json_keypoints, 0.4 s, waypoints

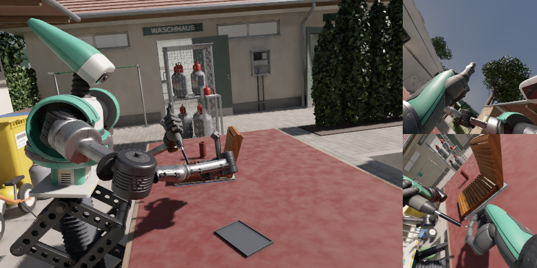R 422 -50 114, -85 45 -28, 53 79 -31, 0, tips 18 41 106, 19 53 107, 7 45 63, -10 43 56, -22 42 51. L 337 6 310, -55 -75 37, -78 30 -55, 0, tips 66 -95 79, 22 -44 77, 5 -39 75, -11 -36 73, -28 -42 75. Base. Camera 358 -1040 481, 12 97 -22, 99 -14 -9
{"right": {"points": [523.3, -104.4, 148.1, 416.6, -57.7, 117.4, 427.2, -41.9, 111.3], "thumb": [17.8, 40.7, 106.4], "index": [19.1, 52.5, 107.5], "middle": [6.9, 44.7, 62.5], "ring": [-10.4, 42.8, 55.8], "little": [-21.6, 42.0, 50.7]}, "left": {"points": [402.2, 96.7, 266.3, 328.7, 9.4, 304.8, 344.3, 3.4, 315.8], "thumb": [66.5, -94.5, 79.5], "index": [21.6, -43.7, 77.2], "middle": [4.7, -39.0, 75.2], "ring": [-11.1, -35.6, 73.1], "little": [-28.5, -41.9, 75.0]}, "base": [0.0, 0.0, 0.000]}

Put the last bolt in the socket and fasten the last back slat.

{"right": {"points": [513.3, -114.0, 152.5, 414.3, -55.5, 116.7, 426.9, -40.8, 111.8], "thumb": [19.8, 57.5, 96.0], "index": [23.1, 35.6, 94.3], "middle": [6.9, 44.8, 63.0], "ring": [-9.8, 42.7, 55.7], "little": [-21.2, 42.0, 50.6]}, "left": {"points": [401.3, 96.9, 267.6, 328.0, 9.3, 305.5, 343.6, 3.2, 316.4], "thumb": [65.2, -95.5, 78.9], "index": [21.7, -44.3, 74.1], "middle": [4.8, -40.4, 70.0], "ring": [-11.2, -37.1, 68.4], "little": [-28.5, -41.7, 73.5]}}
